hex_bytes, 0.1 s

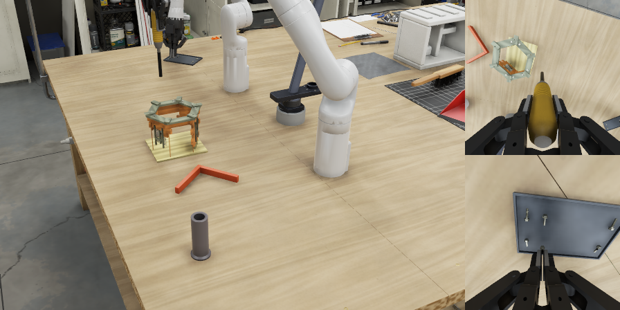R -262 785 2204, -8 97 -24, 96 1 -29, 2. L -228 456 1548, -1 100 0, -63 -1 78, 30. Camera 827, 0 51 86, 100 0 0

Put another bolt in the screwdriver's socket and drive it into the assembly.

7948527617DB7DC736FFD8008008008017FF87BFFD
